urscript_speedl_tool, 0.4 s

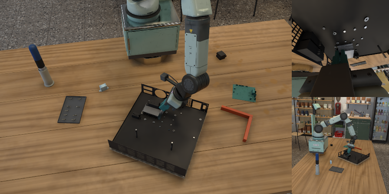R 56 832 648, -46 87 19, -40 -1 -92, 6. Camera 892, -2 76 64, 100 2 0

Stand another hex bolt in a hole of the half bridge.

speedl(in_tool([0.000, 0.000, 0.000, 0.00, 0.00, 0.00]), a=5)
rq_move(214)
